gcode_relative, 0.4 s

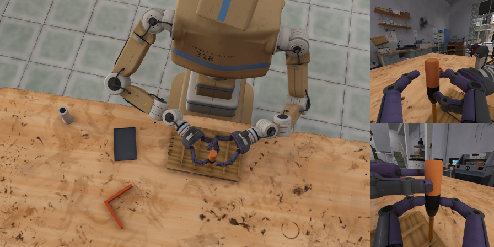R 507 31 163, 63 78 -3, 78 -63 -1, 23, tips 0 -20 130, 0 20 130. L 501 32 205, 60 -80 0, -80 -60 0, 53, tips 0 35 146, 0 -35 147. Base. Camera 995 -35 1742, -37 -4 -93, -16 99 2

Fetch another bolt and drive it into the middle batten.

T1 G91 G1 X0.3 Y0.0 Z-3.0 A0.0 B0.0 C0.0 S8.6
T2 G91 G1 X0.0 Y0.0 Z0.0 A0.0 B0.0 C0.0 S53.9
